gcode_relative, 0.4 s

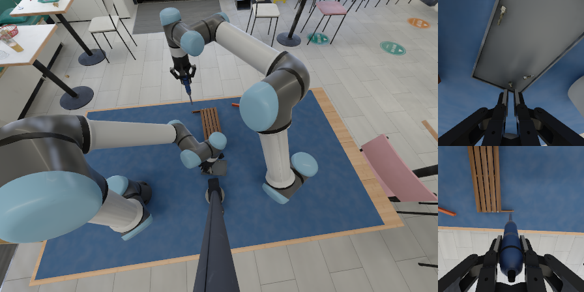R 585 84 279, 0 0 -100, -5 100 0, 30. L 154 48 39, -10 32 -94, -95 -32 -1, 9. Camera -99 -8 843, 43 -6 -90, -13 -99 0

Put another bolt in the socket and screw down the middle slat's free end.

T1 G91 G1 X0.0 Y-0.1 Z0.0 A0.0 B0.0 C0.0 S0.1
T2 G91 G1 X1.0 Y-2.7 Z-1.5 A4.7 B2.0 C-0.3 S9.6
